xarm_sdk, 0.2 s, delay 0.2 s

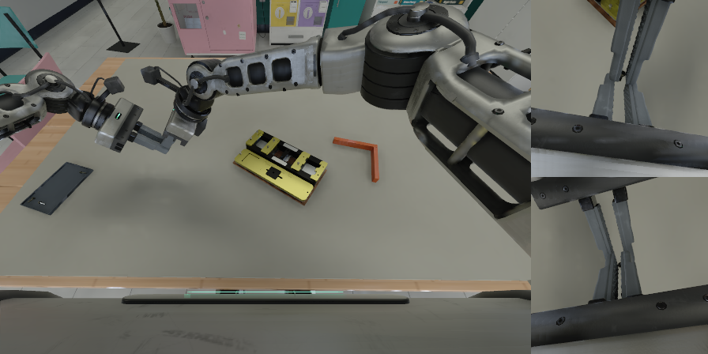R 442 239 119, 0 67 -74, 100 0 0, 6. L 442 256 102, 0 -71 -71, -100 0 0, 14. Base. Head 0 57. Camera 110 0 465, 55 0 -84, 0 -100 0
right.set_servo_cartesian([442.0, 239.4, 119.4, -179.9, -42.3, 89.9])
right.set_gripper_position(47)
left.set_servo_cartesian([442.0, 255.9, 101.7, -179.9, -44.9, -90.0])
left.set_gripper_position(106)
base.move(0.0, 0.0, 0.0)
head.move(0.0, 56.9)

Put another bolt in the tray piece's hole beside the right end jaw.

right.set_servo_cartesian([442.0, 234.0, 121.9, -179.9, -42.3, 89.9])
right.set_gripper_position(2)
left.set_servo_cartesian([441.0, 261.9, 105.7, -180.6, -44.9, -89.0])
left.set_gripper_position(70)
base.move(-0.1, -0.1, 0.0)
